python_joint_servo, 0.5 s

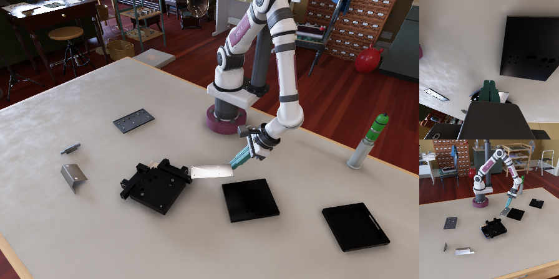R joints -58 35 116 -51 61 -66, 249 192 82, 23 -46 -86, 74 66 -15, 0. Camera 693 424 652, -59 -43 -68, -60 80 1
arm.servo_j([-1.004, 0.606, 2.022, -0.884, 1.062, -1.146])
arm.gripper.move(0.000)

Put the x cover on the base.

arm.servo_j([-0.671, 0.600, 2.064, -0.851, 0.962, -0.858])
